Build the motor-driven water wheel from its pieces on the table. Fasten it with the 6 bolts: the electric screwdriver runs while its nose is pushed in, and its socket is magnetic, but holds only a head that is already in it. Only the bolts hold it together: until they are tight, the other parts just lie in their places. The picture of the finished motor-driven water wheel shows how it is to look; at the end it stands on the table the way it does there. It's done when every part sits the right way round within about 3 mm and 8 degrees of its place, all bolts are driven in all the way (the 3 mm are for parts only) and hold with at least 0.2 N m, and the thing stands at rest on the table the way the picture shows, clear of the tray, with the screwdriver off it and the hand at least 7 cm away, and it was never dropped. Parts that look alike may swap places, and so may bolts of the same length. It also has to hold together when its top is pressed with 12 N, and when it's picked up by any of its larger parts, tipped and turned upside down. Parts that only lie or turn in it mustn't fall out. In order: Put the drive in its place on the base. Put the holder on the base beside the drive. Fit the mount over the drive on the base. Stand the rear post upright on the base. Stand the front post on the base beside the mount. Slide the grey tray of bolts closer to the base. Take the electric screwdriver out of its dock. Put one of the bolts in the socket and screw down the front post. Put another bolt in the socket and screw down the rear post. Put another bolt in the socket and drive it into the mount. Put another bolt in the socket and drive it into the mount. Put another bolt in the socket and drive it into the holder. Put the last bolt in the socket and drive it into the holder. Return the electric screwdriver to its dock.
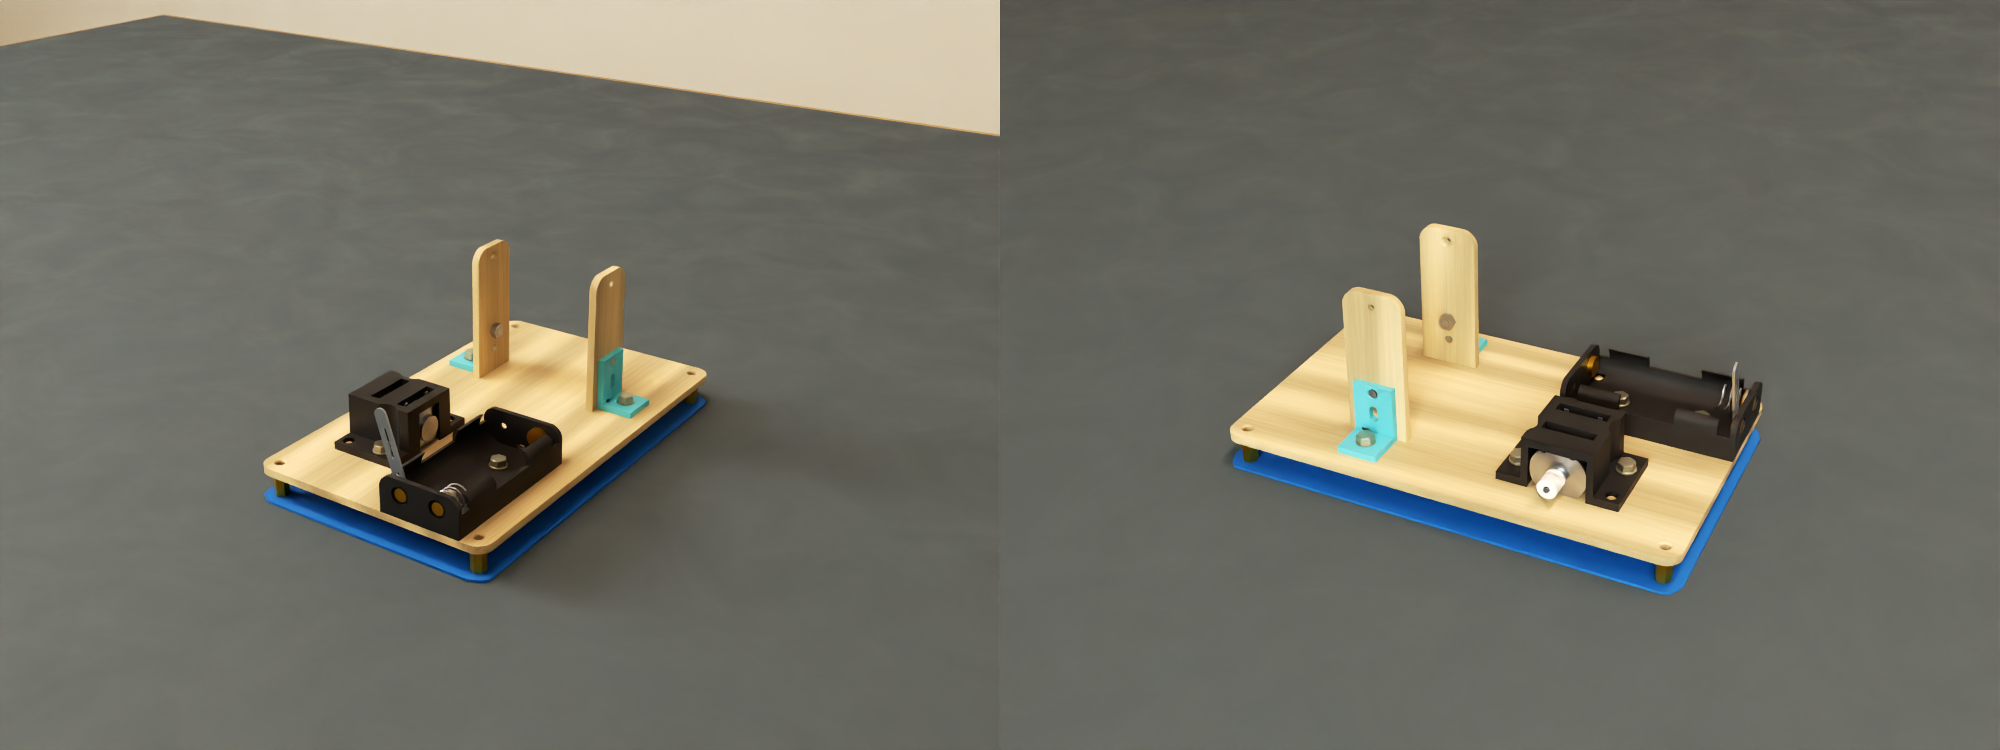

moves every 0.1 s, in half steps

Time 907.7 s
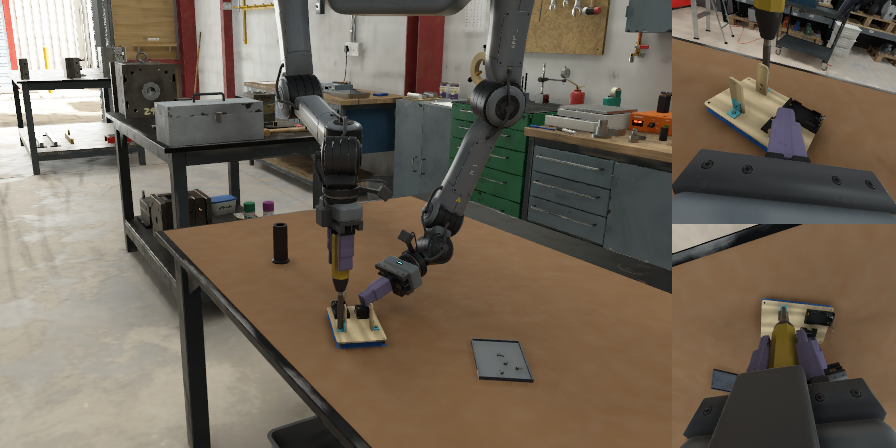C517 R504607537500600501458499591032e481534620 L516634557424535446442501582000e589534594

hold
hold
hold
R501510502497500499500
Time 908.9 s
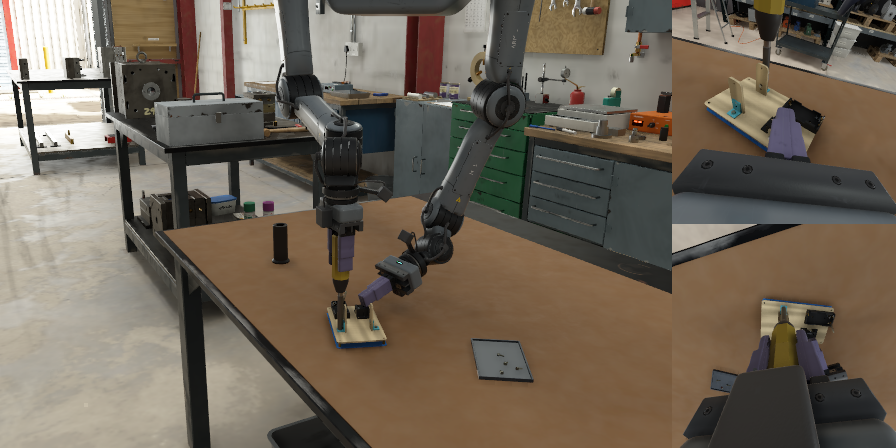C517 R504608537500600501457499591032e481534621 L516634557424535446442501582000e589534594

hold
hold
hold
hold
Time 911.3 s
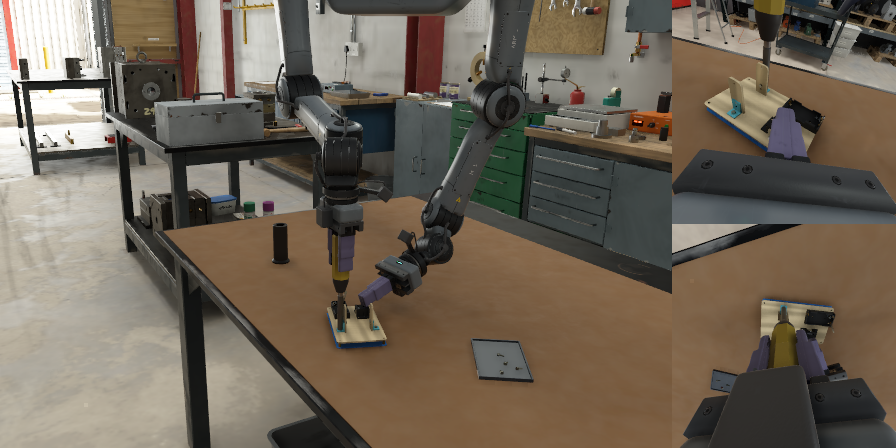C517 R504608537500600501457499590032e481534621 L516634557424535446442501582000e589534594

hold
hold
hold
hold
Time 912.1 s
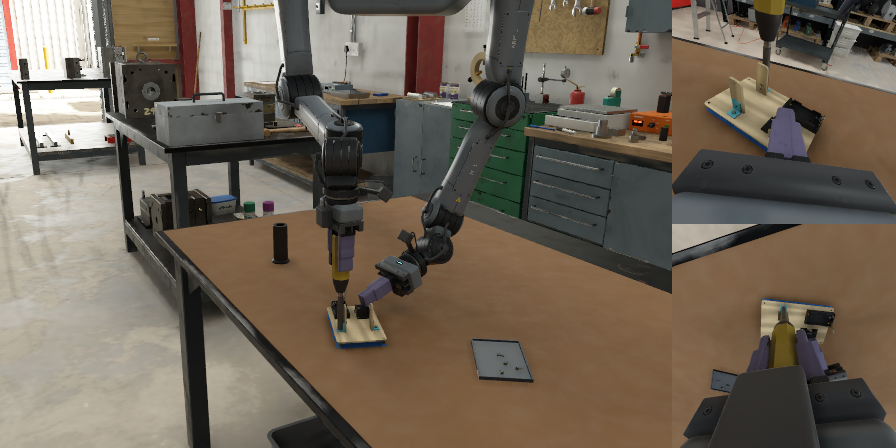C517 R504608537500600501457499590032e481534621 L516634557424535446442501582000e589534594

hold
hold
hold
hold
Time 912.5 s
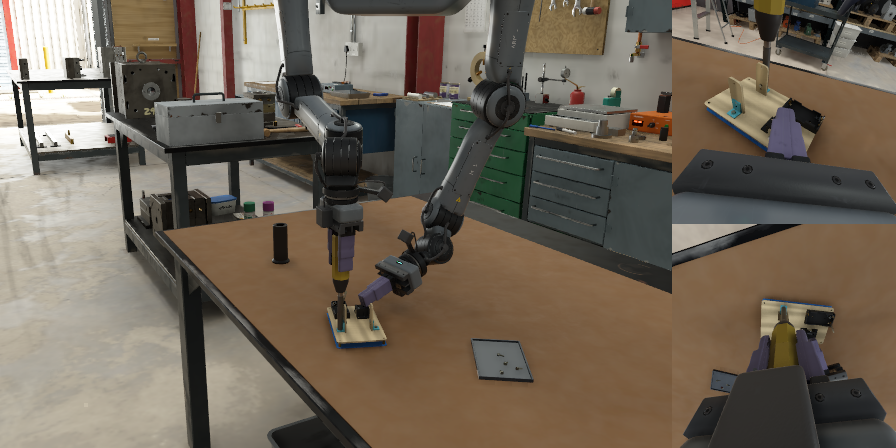C517 R504608537499600501457499590032e481534621 L516634557424535446442501582000e589534594

hold
hold
hold
hold
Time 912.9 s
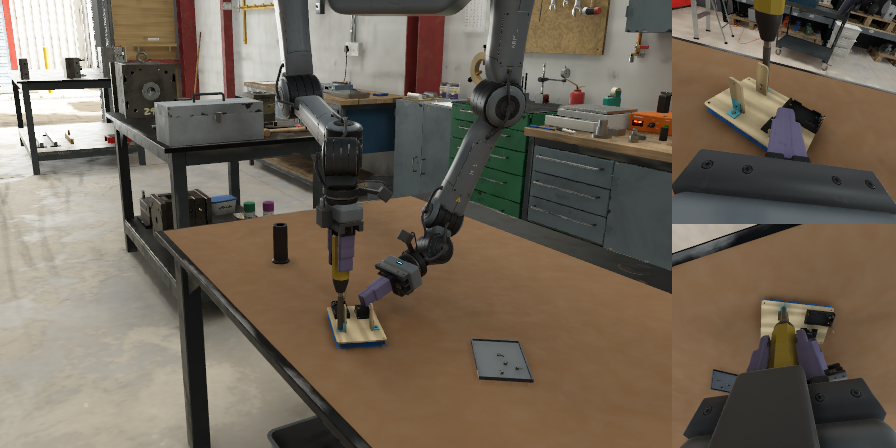C517 R504608537500600501458499591032e481534621 L516634557424535446442501582000e589534594

hold
hold
hold
hold
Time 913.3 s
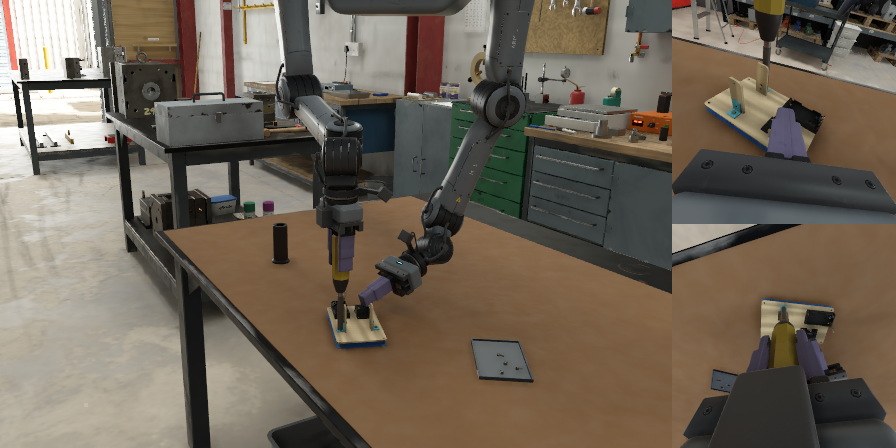C517 R504608537499600501457499591032e481534621 L516634557424535446442501582000e589534594

hold
hold
hold
hold
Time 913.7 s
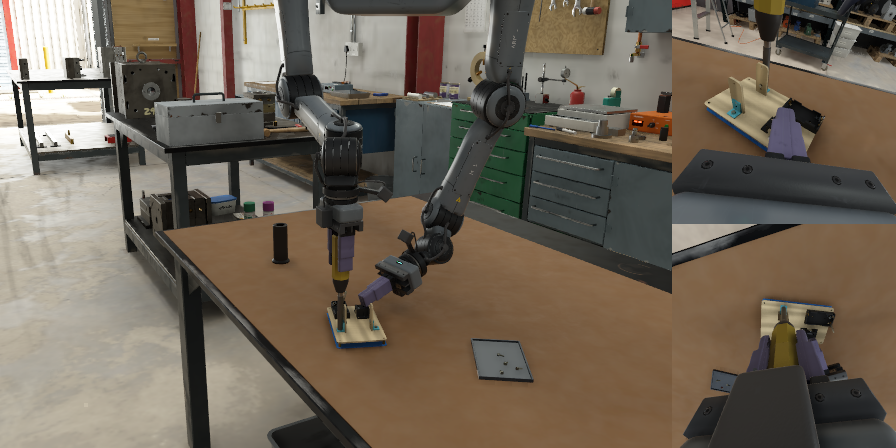C517 R504608537499600501457499591032e481534621 L516634557424535446442501582000e589534594

hold
hold
hold
hold
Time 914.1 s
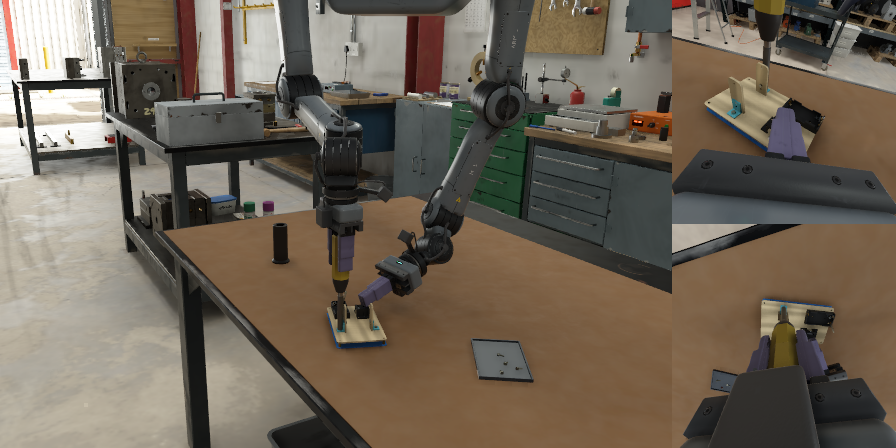C517 R504608537499600501458499591032e481534621 L516634557424535446442501582000e589534594

hold
hold
hold
hold
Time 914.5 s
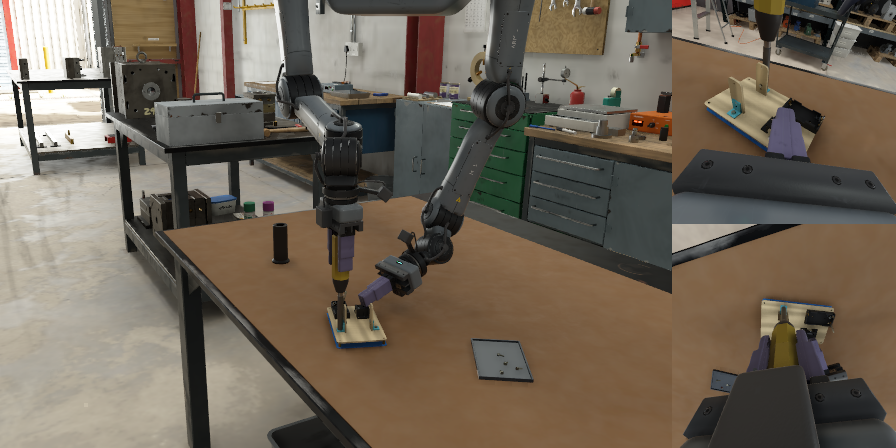C517 R504608537500600501458499591032e481534621 L516634557424535446442501582000e589534594

hold
hold
hold
hold
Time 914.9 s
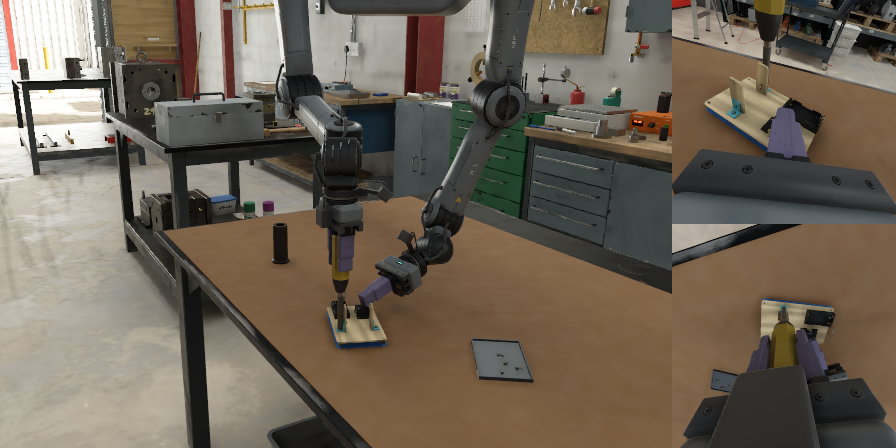C517 R504608537500600501458499591032e481534621 L516634557424535446442501582000e589534594

hold
hold
hold
hold
hold
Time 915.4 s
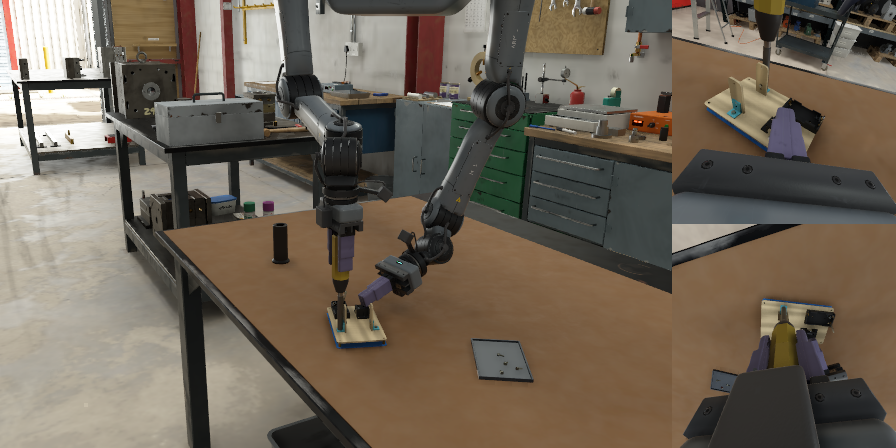C517 R504608537500600501458499591032e481534621 L516634557424535446442501582000e589534594

hold
hold
hold
hold
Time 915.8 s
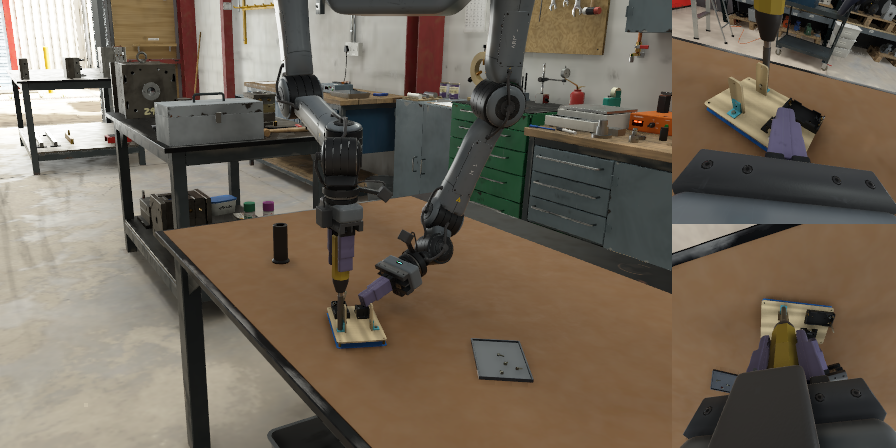C517 R504608537500600501458499591032e481534621 L516634557424535446442501582000e589534594

hold
hold
hold
hold
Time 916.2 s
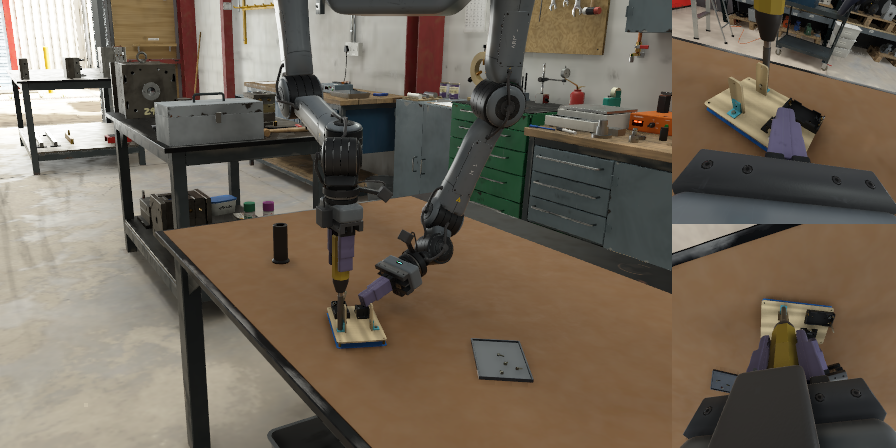C517 R504608537500600501458499591032e481534621 L516634557424535446442501582000e589534594

hold
hold
hold
hold
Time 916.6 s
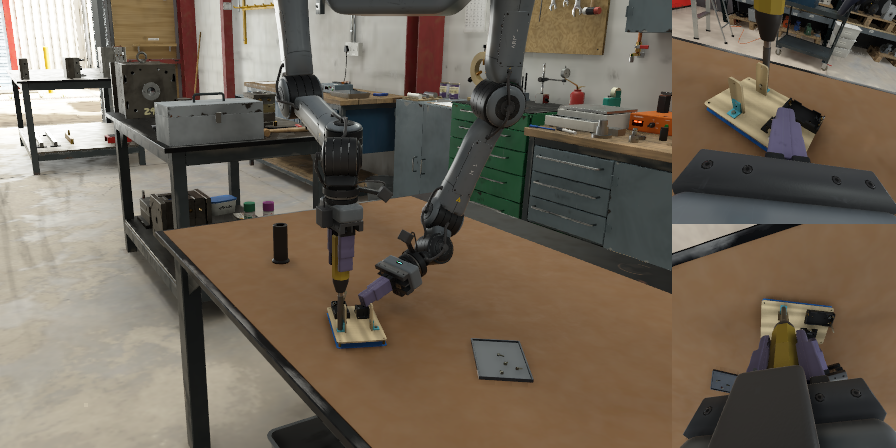C517 R504608537500600501458499591032e481534621 L516634557424535446442501582000e589534594

R501506502
R501502502
R501496502
R501488502
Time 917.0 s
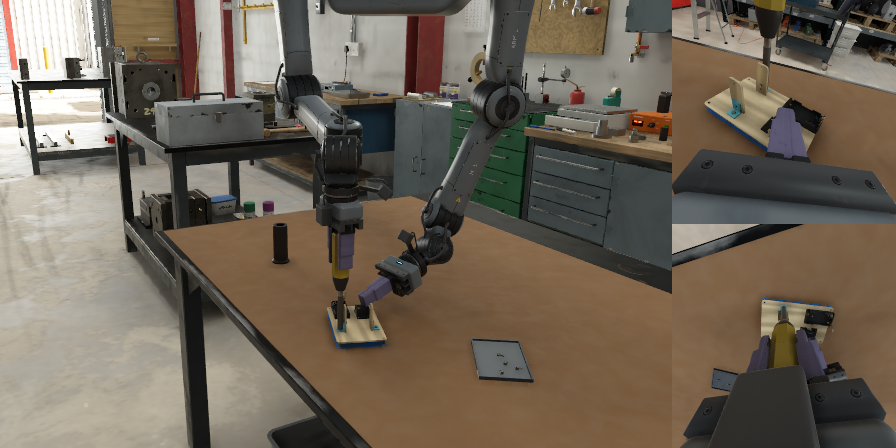C517 R504607537500600501457499590032e481534621 L516634557424535446442501582000e589534594

R501476502
R500458500
R498448501 L506504504
R496442500 L508500505
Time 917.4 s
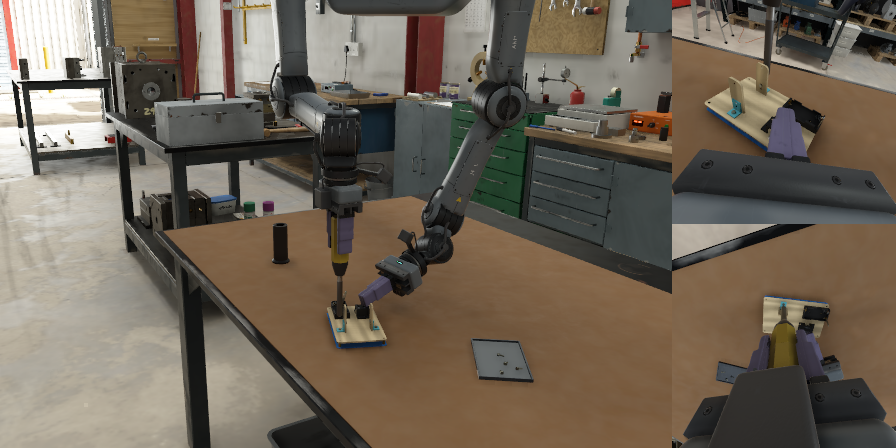C517 R503597538500600500458500591032e477534622 L516634557424535446442501582000e590534594

R496444500 L514486510e540498498
R496450500 L520470512502500499514
R497462499 L521454509510496503510
R497478499 L522442502518490508500
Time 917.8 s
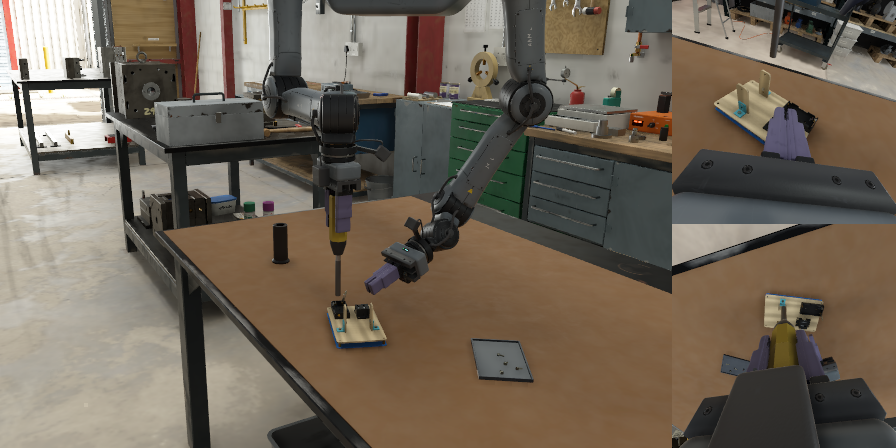C517 R502588537500600500458500591032e472534621 L520626559425538446440496580010e604532594

R500490500 L524436495531484514500
R500496500 L524434489543480518500
L524436484551474521500
L524438480554470522500
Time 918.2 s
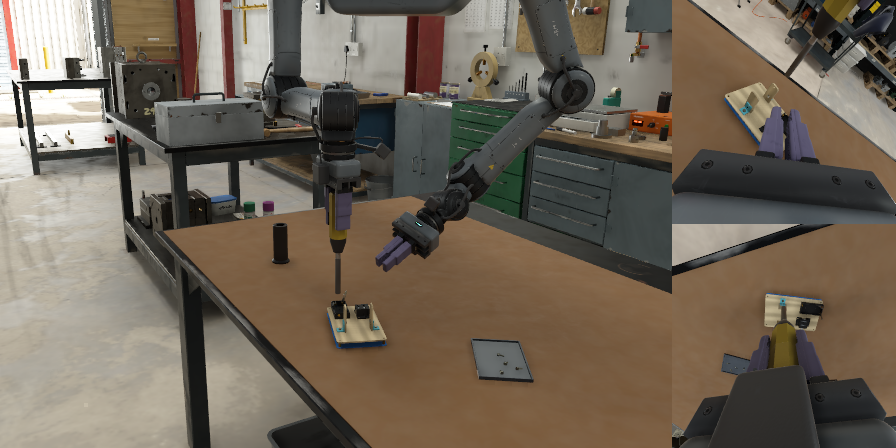C517 R503587537500600500458500591032e472534621 L526612557429546447430462561010e625526593

L523440481554468524500
L524442478554466522500
L524450478553464520500
R500498500 L524456480551464521500
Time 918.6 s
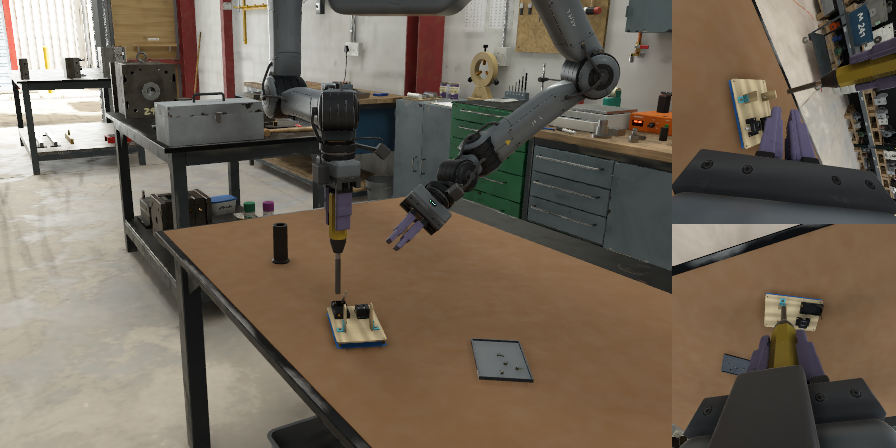C517 R502587537500600500458500591032e472534621 L531600552434556450429433519010e637518594

L524458480551462521500
L526460479550460519500
L526464479550458519500
L525468482548456520500
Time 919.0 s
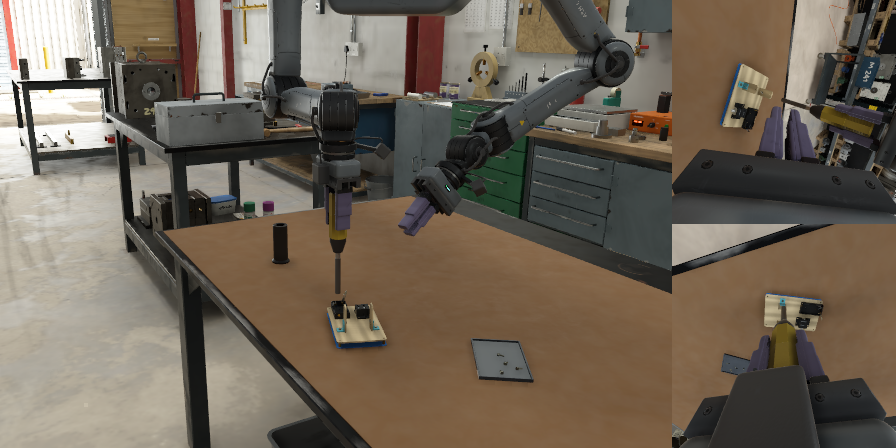C517 R502587538500600500458500591032e472534621 L537592547440565454442425470010e645512595

L525472482548454518500
L526476479547454516500
L526480479544454515500
L525484482542452516500
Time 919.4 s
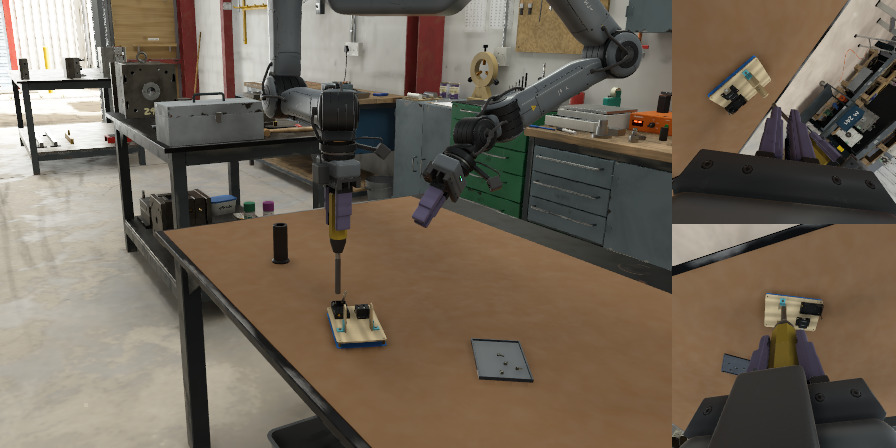C517 R502587537500600500458500591032e472534621 L543587543446573458470437428010e649508596

L525488482542450516500
L527492481542448514500
L529496480541446512500
L527498481541446512500
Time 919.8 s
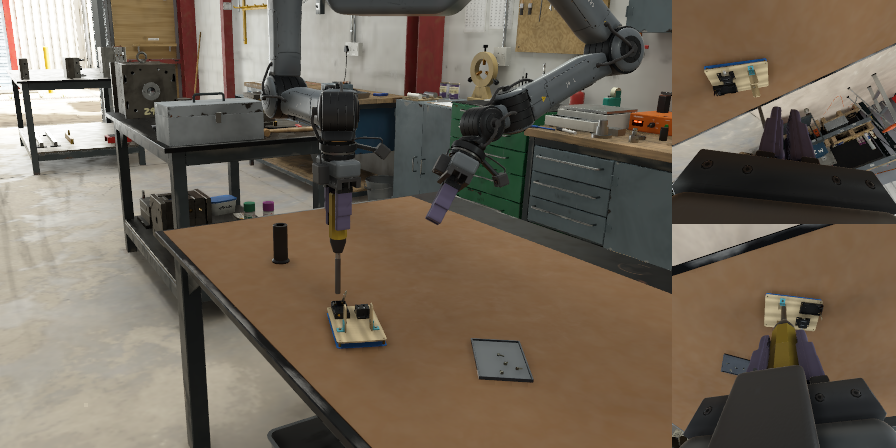C517 R502587538500600500458500591032e472534621 L550585540454581463509463408010e650507597

L525502482538446511500e492504514
L527504481536444510500
L527508481536442510500
L528512479533442509500
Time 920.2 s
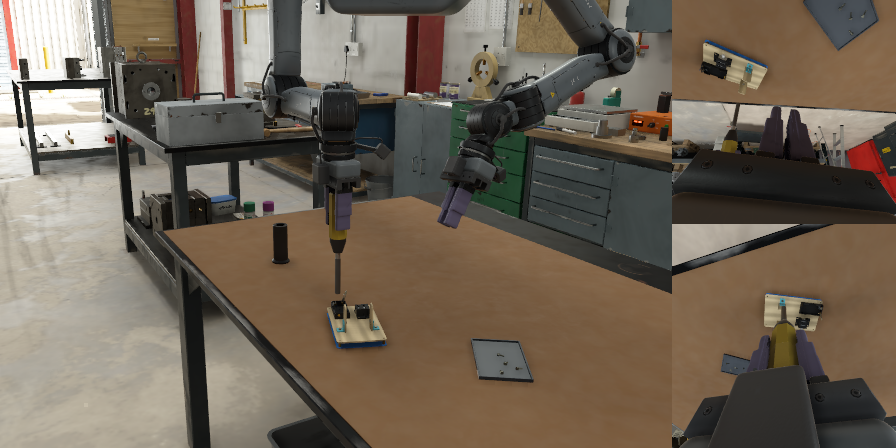C517 R503587538500600500458500591032e472534621 L556586535463587468551491414010e648508600

L526516479531442508500
L525518482531440508500
L526520484530438506500
L528524483529438504500
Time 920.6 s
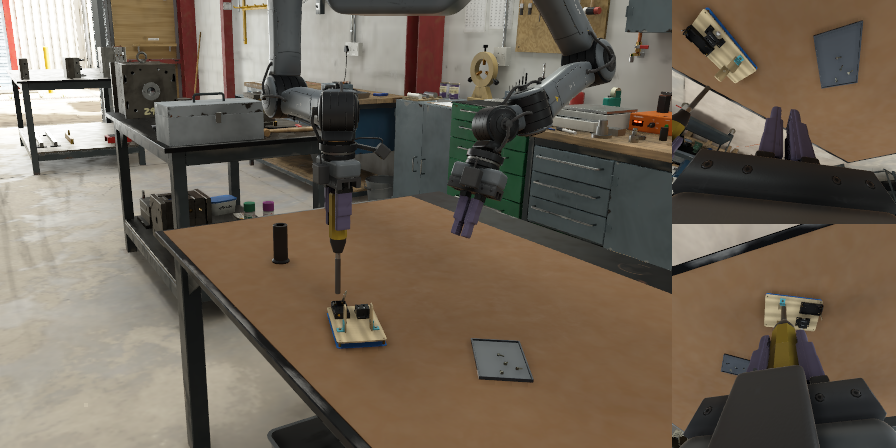C517 R503587538500600500458500591032e472534621 L562591532472592474584511447010e640514604

L527530481527438504500
L524534480525438503500
L525536482524436501500
L523536483522438500500
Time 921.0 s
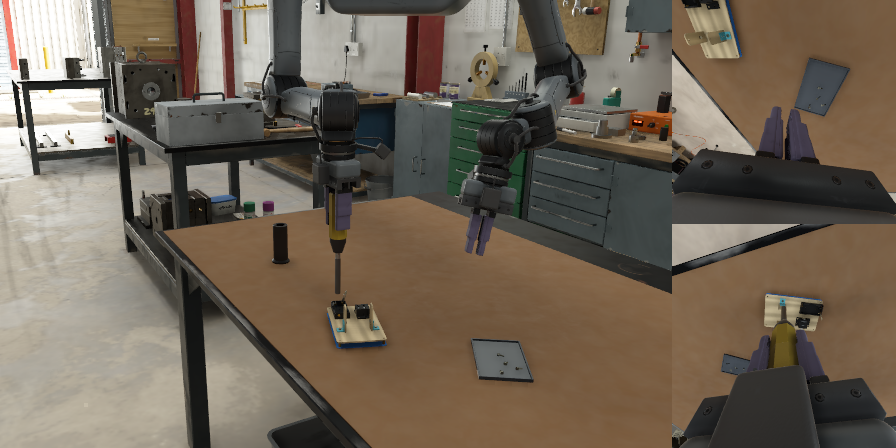C517 R502587538500600500458500591032e472534621 L567598528481596480598519495010e626521608

L515524488513460499500
hold
hold
hold
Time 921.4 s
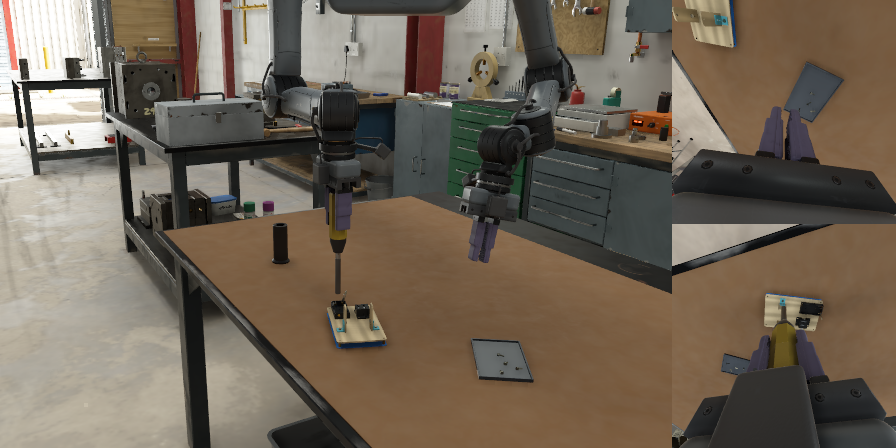C517 R503587538500600500458500591032e472534621 L569600527483597482598519507010e620524609

hold
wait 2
L502502499500498500500
L510516492506478500500
L520536484515450499500
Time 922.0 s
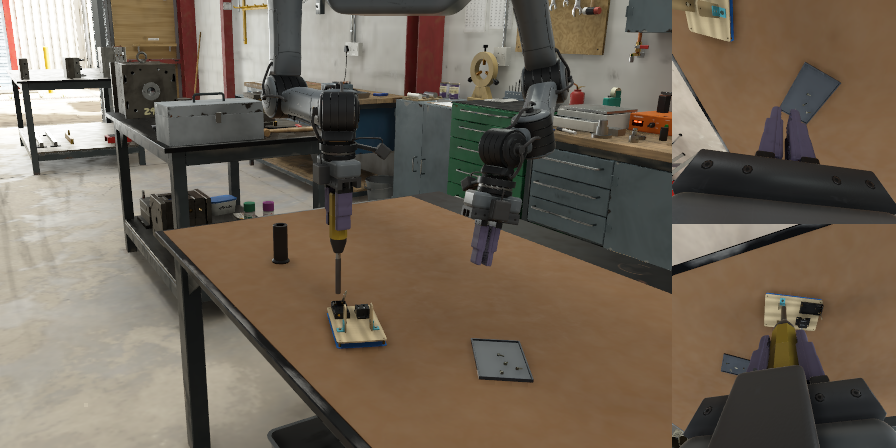C517 R503587538500600500458500591032e472534621 L570603526485598483596518520010e619524609

L525550482516438498500
L530554484516434496500
L530556484513434495500
L524560480512434493500
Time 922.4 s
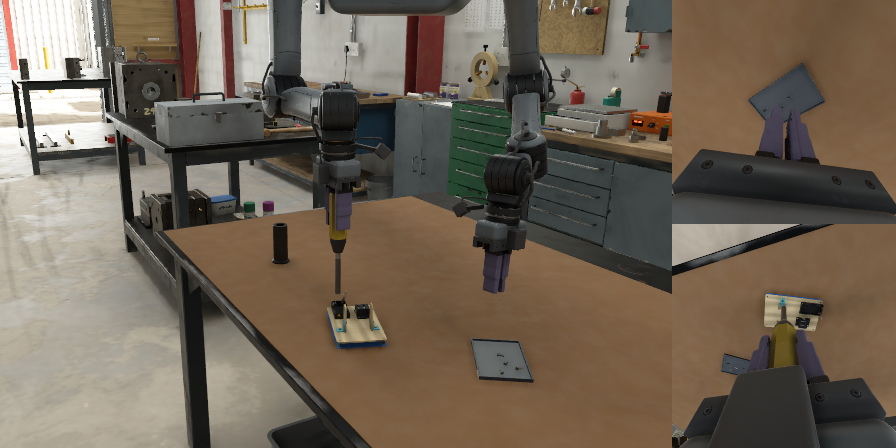C517 R503587538500600500458500591032e472534621 L576615522495599490574510566010e608529607

L524564480510434492500
L527566481508434493500
L528568483507438491500
L520568484505446492500e481512450
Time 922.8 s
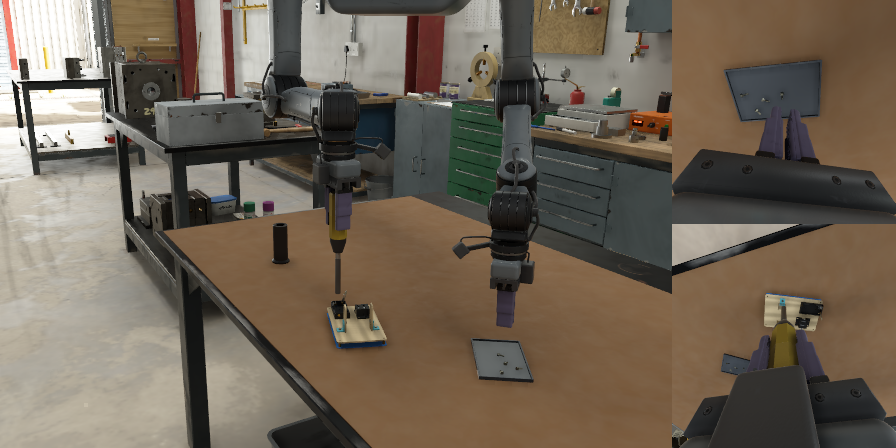C517 R503587538500600500458500591032e472534621 L582631518504600497534501594010e601532597

L513562489502462493500
L512552493500476496500
L506536498501488497500
L499520498
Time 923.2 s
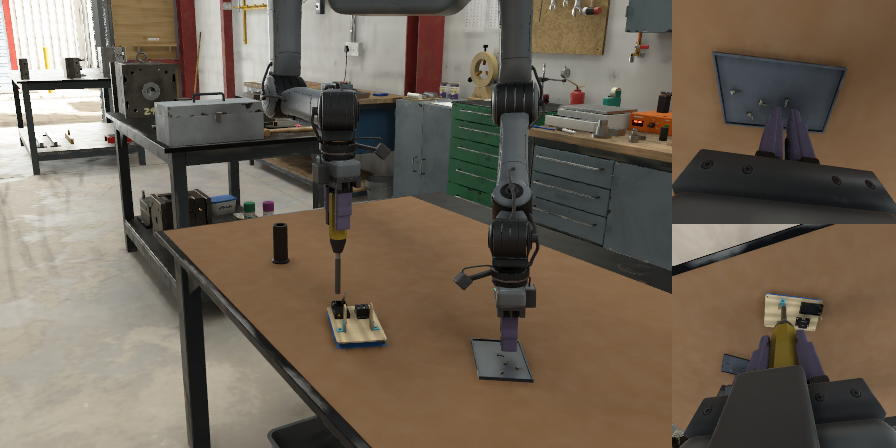C517 R502587538500600500458500591032e472534621 L583641516507600499519499598010e597534589

L500508500
hold
hold
L499500498
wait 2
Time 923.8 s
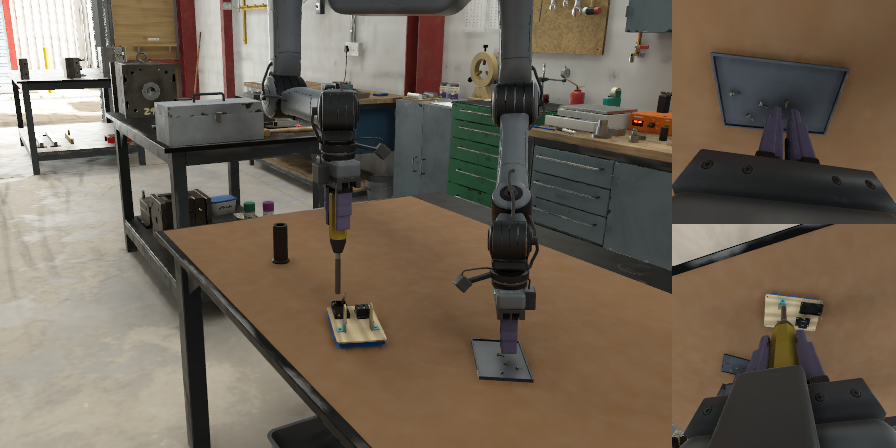C517 R502587538500600500458500591032e472534621 L583642516507600499519500598010e597534588

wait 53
L500504500
L500506500
L500510500498502501500
L501512502
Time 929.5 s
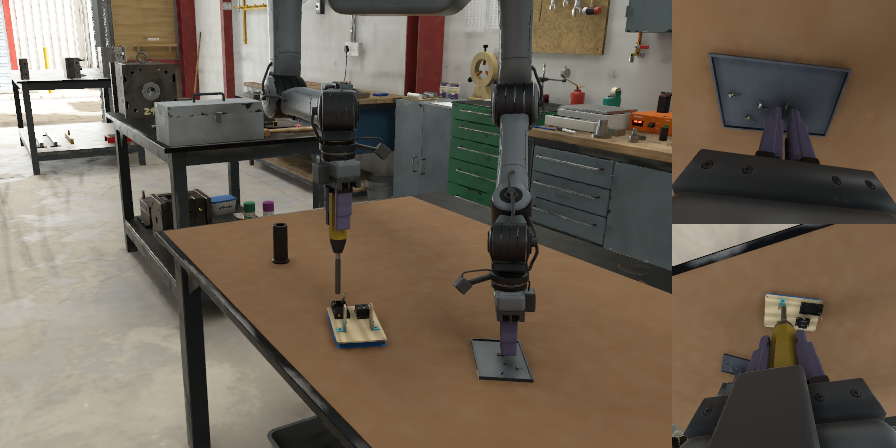C517 R502587538500600500458500591032e472534621 L583643516507600498520500598010e597534588

L501512502
L499508498
L499506498
hold
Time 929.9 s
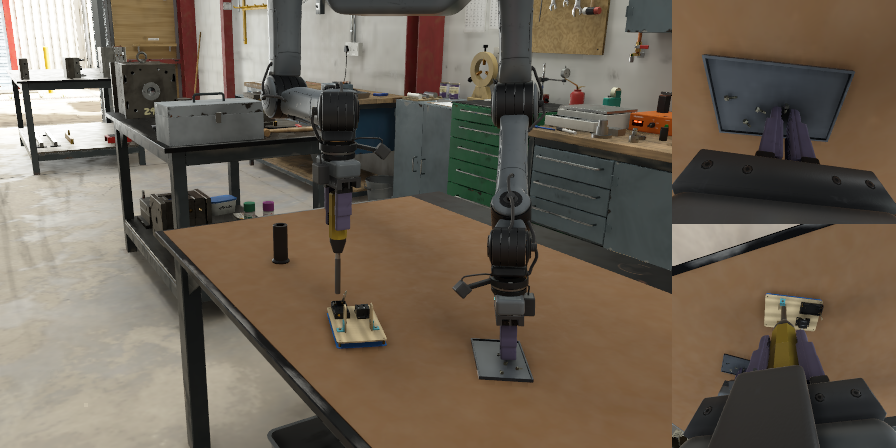C517 R502587538500600500458500591032e472534621 L584645516507600498520500598010e597534586

hold
L500502500500500500490
hold
hold
L500502500
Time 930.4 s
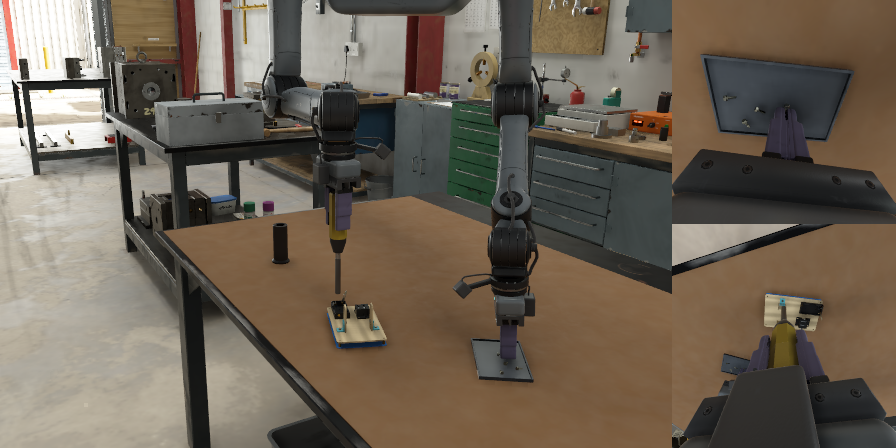C517 R503587538500600500458500591032e472534621 L584645517507600498520500598002e597534586

hold
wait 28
R503498501500498500500 L500496500
R507498502500496500500 L500490500
R512498504500494500500 L498476501501504502500
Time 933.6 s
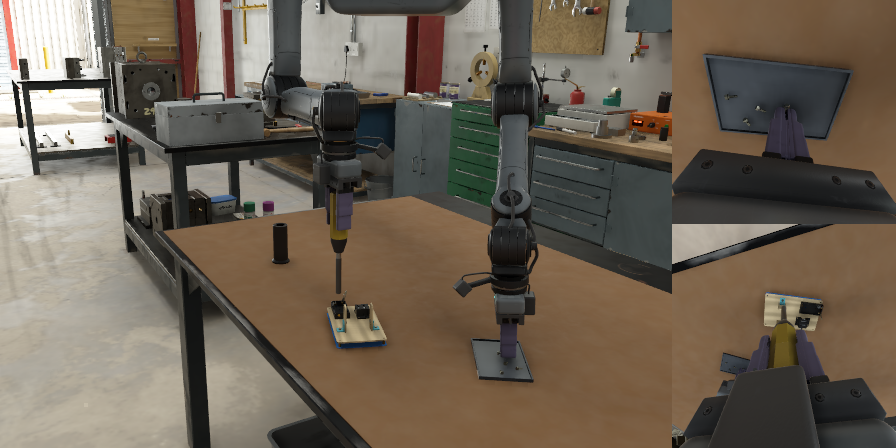C517 R503587538500600500456500590032e472534621 L584644517507600498520500598002e597534587

R517496506500492500500 L496466501499508503500
R523494510500490500500 L494462502495518504500
R525494514500488500500 L489464504490530508500
R527494513499486498500 L486468508485544512500
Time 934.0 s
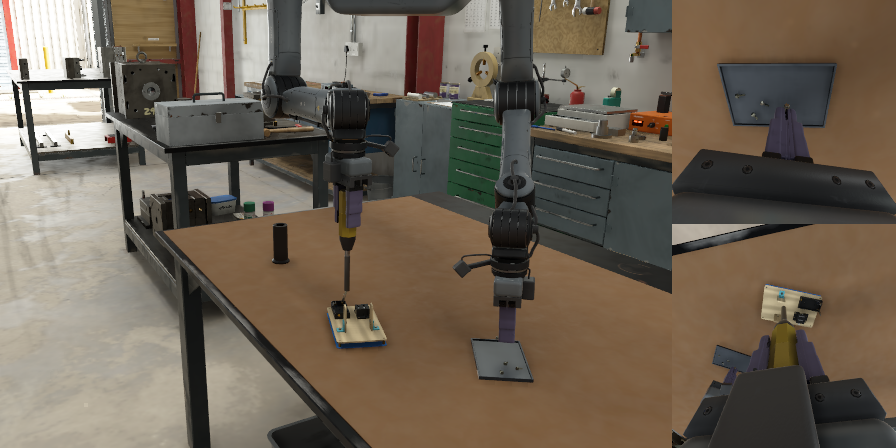C517 R508587540500600500449500586032e472534621 L582636517503600494534505594002e600533595

R527494513499486498500 L482474509482556513500e543486535
R530494512500488500500 L481478507478560510500
R530494510500488500500 L481480507478560509500
R525494510500486500500 L478480509475560507500
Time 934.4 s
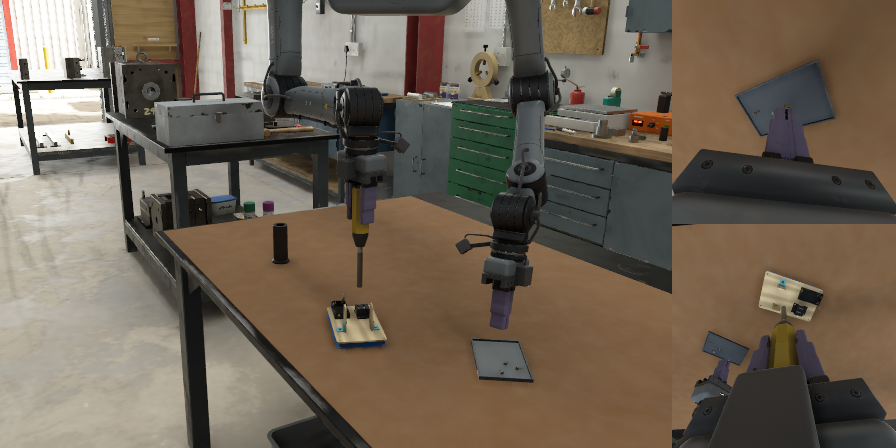C517 R514586543500600500441500581032e472534621 L578631519489597480570522568002e611529601

R526494512500486500500 L478478510474560506500
R528496511500488500500 L479480512474560504500
R526496512500488500500 L479480512470560501500
R526496512500486500500 L479482512470558499500
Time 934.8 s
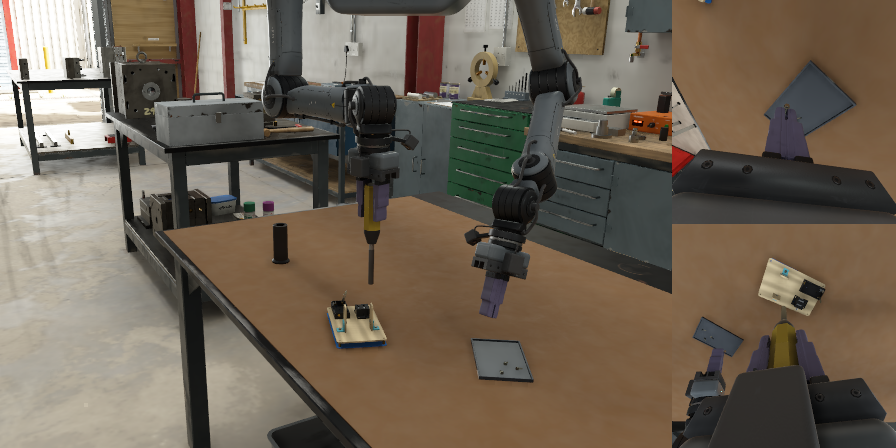C517 R520585545500600500433500574032e473534621 L573626522475591468591533524002e623524603

R527498513500486500500 L479484512467556498500
R527498513500486500500 L480484510466556496500
R527498513500486500500 L479486512465554492500
R526496512500488500500 L479486512462554491500
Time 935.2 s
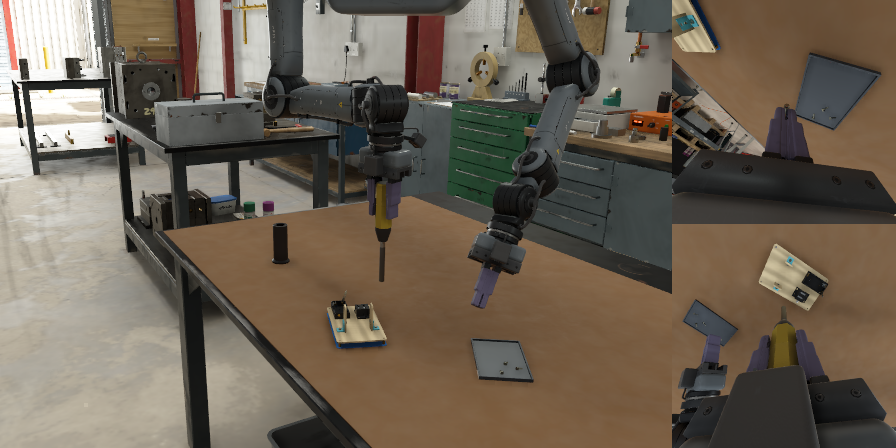C517 R526585548500600500425500566032e474534621 L569622524462583459592529475002e632520602

R524496512500488500500 L480488514462552491500
R524498512500488500500 L479488512462552489500
R522500513502488499500 L479488512459550488500
R517500511502490499500 L479488512458548486500
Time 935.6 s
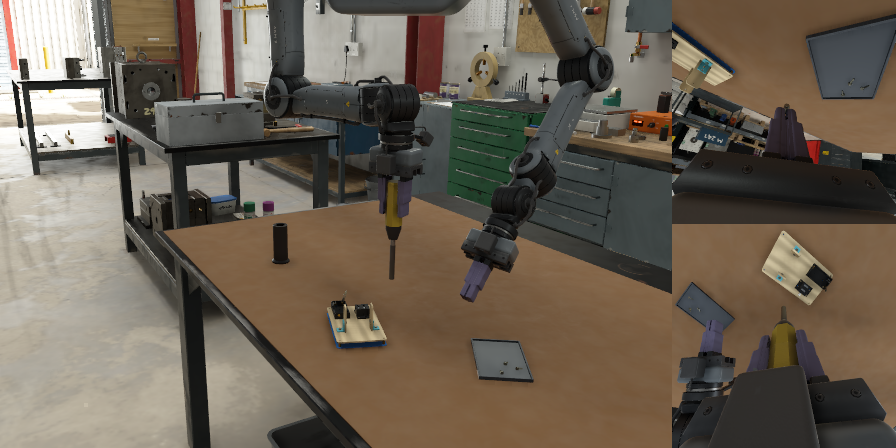C517 R531585551500600500419500559032e475534620 L564620527451573453575508434002e638517599

R511498506 L480490514458548484500
R504498500500498500500 L480492514457546482500
R502498499 L482492513455544483500
L480494514454544481500
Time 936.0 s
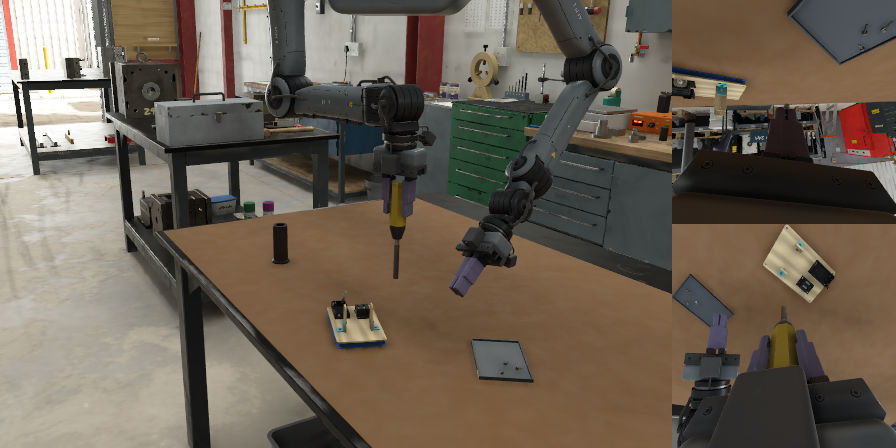C517 R533585552500600501418500557032e475534620 L560618530444565449550478416002e640516596

L480498516454542479500
L480498514452540480500
L480498516452540480500
L480498516453538477500
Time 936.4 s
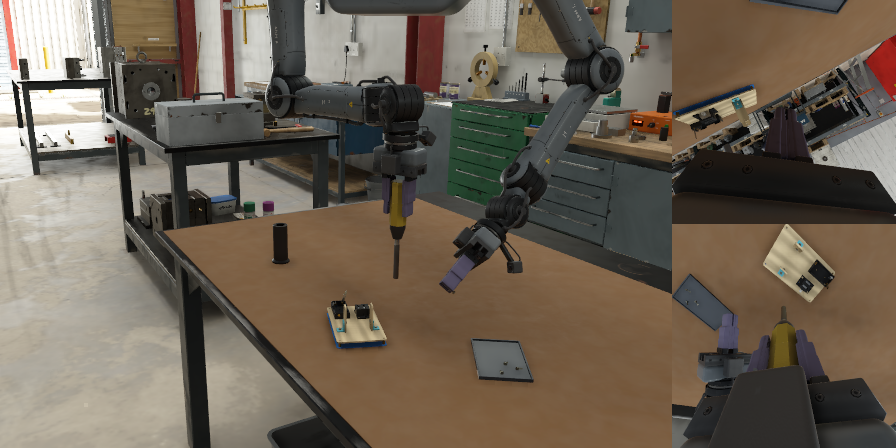C517 R533585552500600501418500557032e475534620 L555617534435554447512438422002e639517593

L480500516451538478500
L480502516451536478500
L480502514450534476500
L478504515448534475500
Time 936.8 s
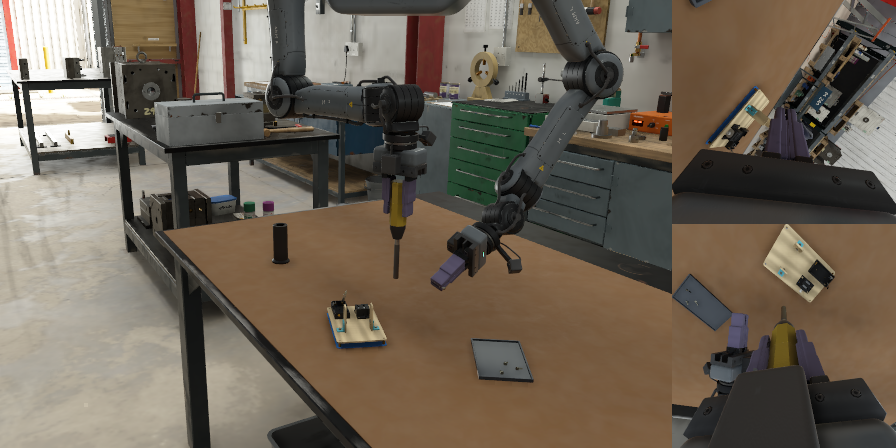C517 R533585552500600501418500557032e475534620 L551617537429546447481414452002e637519589

L478506515448532475500
L478508515448530477500
L479508517448530475500
L479510519447530473500
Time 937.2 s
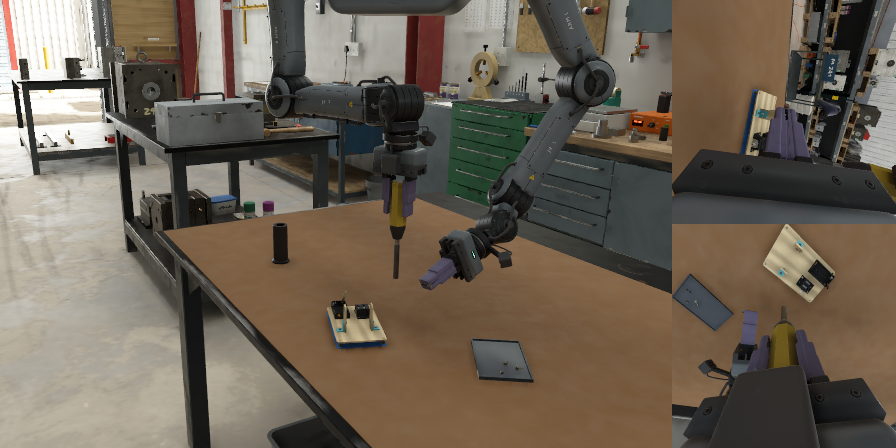C517 R533585552500600501418500557032e475534620 L546618540424539447460409491002e632522587

L480512516449528474500
L486508509466518483500
L495502504487506494500
hold
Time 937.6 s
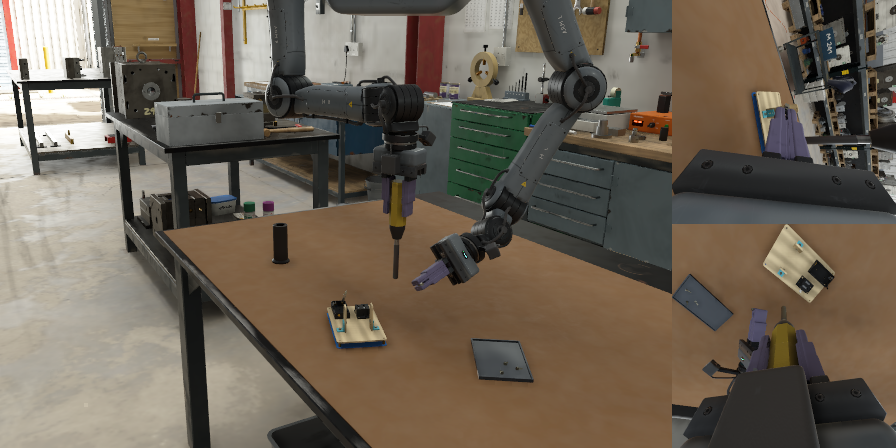C517 R533585552500600501418500557032e475534620 L543620543421535449447419526002e628525585

L500500500500500500500
hold
hold
hold
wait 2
